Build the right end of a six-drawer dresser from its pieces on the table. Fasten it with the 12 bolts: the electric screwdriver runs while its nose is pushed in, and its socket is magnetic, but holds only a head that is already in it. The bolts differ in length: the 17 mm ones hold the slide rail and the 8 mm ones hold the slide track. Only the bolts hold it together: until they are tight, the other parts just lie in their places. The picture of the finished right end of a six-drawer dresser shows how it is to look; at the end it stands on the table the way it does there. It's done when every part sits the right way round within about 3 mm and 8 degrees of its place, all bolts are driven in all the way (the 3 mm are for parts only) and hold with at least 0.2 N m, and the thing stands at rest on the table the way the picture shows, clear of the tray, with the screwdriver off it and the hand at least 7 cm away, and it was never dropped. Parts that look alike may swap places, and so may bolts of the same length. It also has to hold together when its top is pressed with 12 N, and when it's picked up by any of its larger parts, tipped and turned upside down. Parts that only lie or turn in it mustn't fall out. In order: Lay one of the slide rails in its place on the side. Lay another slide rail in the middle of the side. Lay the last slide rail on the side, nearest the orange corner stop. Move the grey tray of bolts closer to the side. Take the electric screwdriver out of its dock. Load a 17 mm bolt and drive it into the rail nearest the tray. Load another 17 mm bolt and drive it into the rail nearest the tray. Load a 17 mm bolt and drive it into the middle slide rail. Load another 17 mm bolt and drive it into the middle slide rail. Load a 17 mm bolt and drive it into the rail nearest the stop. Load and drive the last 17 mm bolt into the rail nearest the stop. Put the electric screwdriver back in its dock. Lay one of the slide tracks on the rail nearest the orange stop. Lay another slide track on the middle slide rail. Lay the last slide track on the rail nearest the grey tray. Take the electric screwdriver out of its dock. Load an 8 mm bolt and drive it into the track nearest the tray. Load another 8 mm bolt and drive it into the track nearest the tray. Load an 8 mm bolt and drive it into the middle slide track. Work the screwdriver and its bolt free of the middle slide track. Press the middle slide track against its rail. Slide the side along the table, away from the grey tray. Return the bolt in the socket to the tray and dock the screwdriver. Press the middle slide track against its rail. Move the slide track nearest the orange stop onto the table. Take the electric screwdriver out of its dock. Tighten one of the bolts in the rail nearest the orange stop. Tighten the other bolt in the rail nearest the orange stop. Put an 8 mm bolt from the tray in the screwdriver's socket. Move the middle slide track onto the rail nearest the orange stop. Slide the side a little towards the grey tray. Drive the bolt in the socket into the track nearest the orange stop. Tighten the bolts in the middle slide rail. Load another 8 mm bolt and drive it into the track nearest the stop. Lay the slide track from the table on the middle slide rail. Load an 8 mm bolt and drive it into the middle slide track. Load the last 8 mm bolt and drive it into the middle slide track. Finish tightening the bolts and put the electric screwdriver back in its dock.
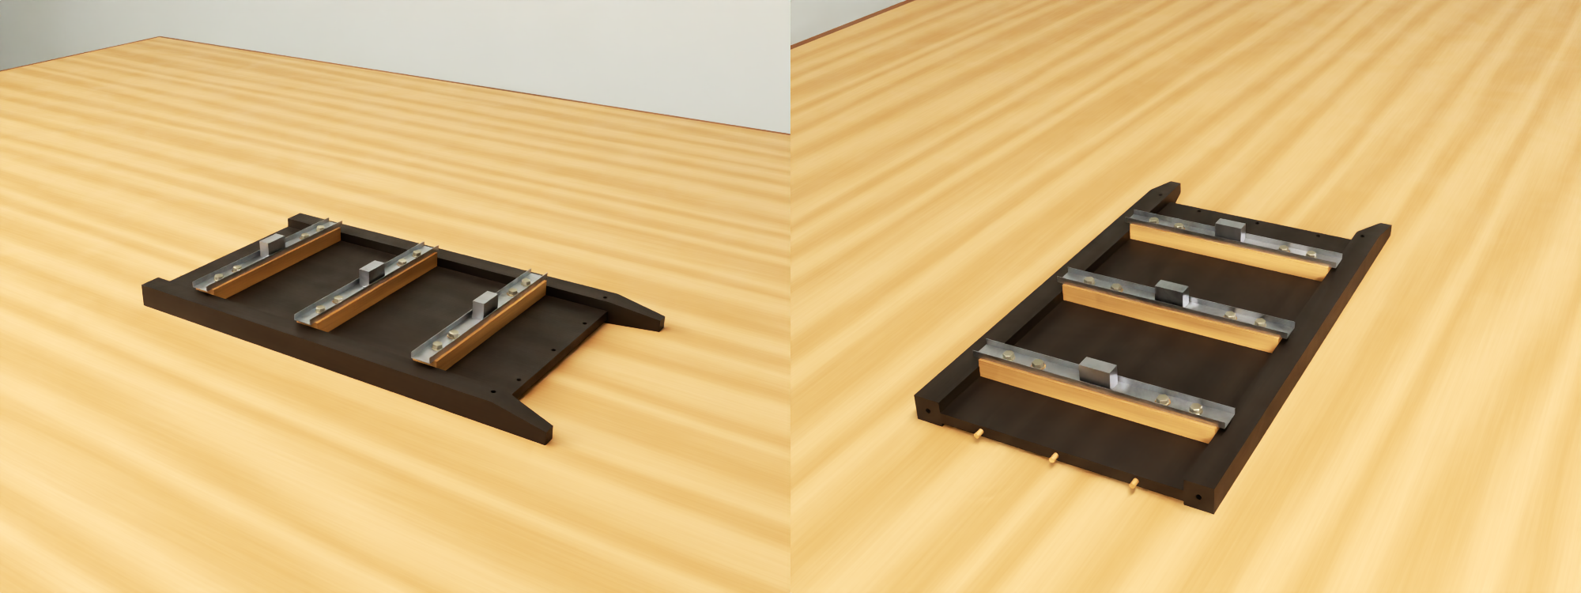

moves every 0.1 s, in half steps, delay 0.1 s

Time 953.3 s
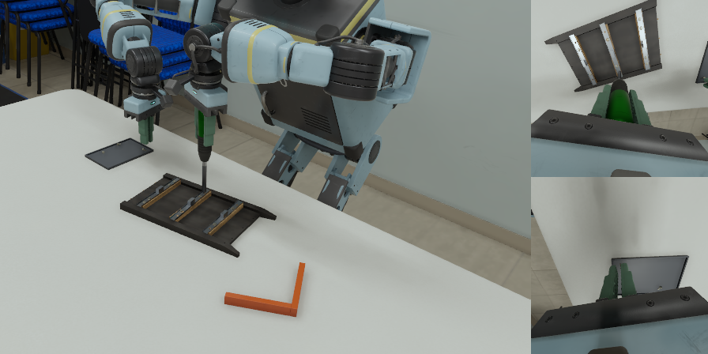C530 R431668577500600501452501412008e396585640 L473637523500600500448500585031e541579488

R494508502500494500500
R485516507500486500500
R482522509500486500500
R485522507500488500500
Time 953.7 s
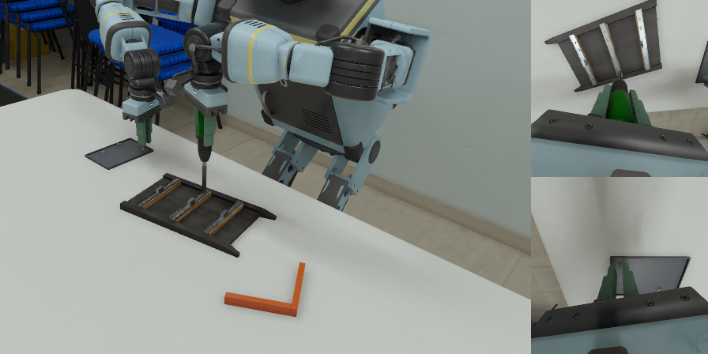C530 R429670578500600501458501409012e396586641 L473637523500600500448500585031e541579488

R491520502
R497520500500498500488
R499514498
hold
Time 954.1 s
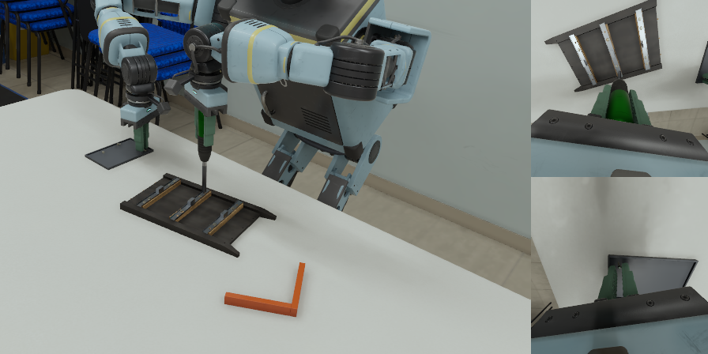C530 R427674579500600501462501408006e395588641 L473637523500600500448500585031e541579488

hold
R500506500
hold
hold
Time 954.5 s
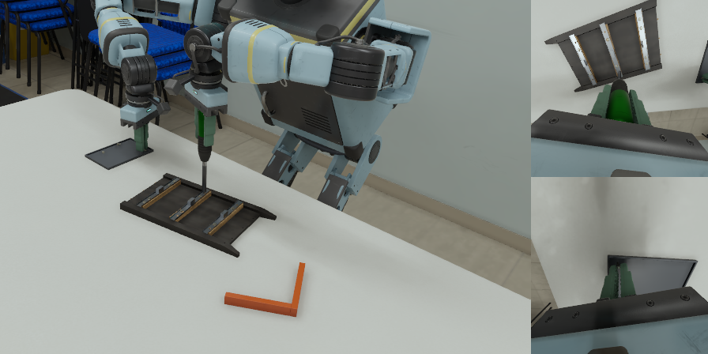C530 R427674579500600501462501408006e395588641 L473637523500600500448500585031e541579488

hold
hold
R498496501500502500500
R498484504500508500500
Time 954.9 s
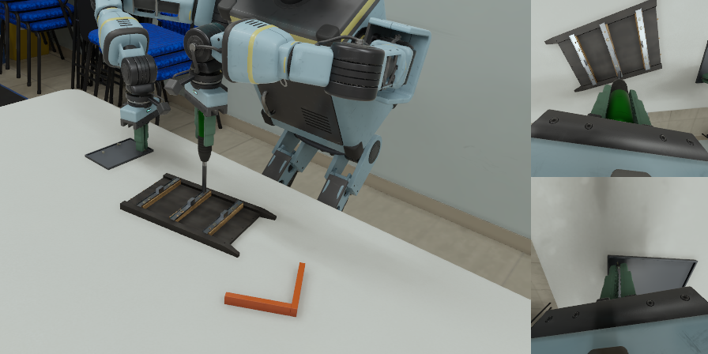C530 R427674579500600501461501408006e395588641 L473637523500600500448500585031e541579488

R495482507500522500500
R489492509500538500500e501494517
R489506506500536500500
R494516502500522500500e498514504
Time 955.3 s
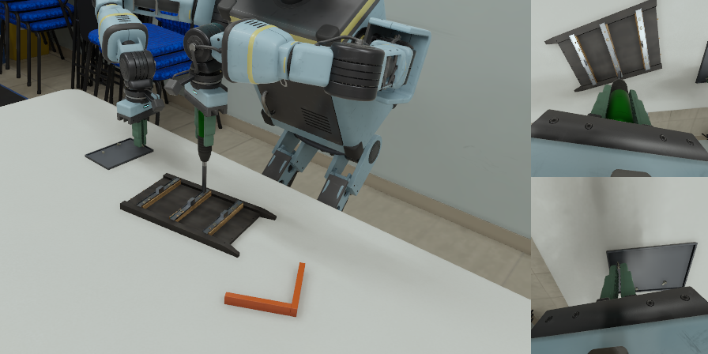C530 R425672580500600500444500417006e396588644 L473637523500600500448500585031e541579488

R497518502
R497512502500502500514e499520506
R497506500500500500506 Le500496500
R500504500500500500500e500508503
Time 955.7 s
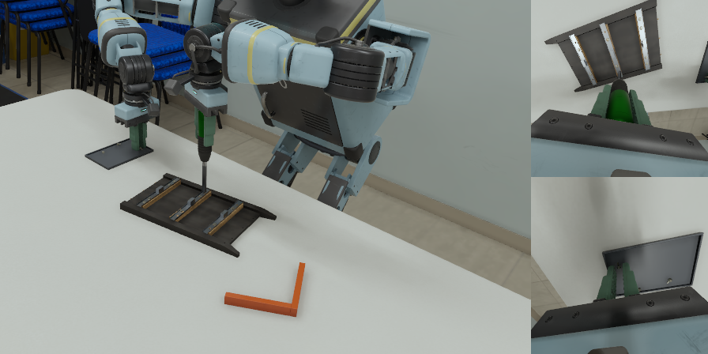C530 R425675580500600500439500421016e395591645 L473637523500600500448500585031e541580487

hold
hold
hold
R500500500500500500497
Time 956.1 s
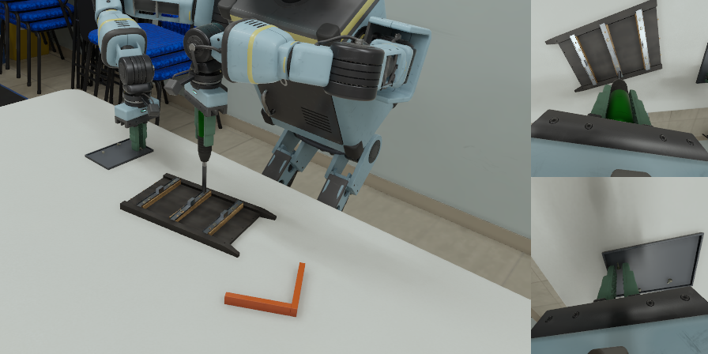C530 R425675580500600500439500421012e395592645 L473637523500600500448500585031e541579488

R502488499
R506472495
R513466487
R521470481
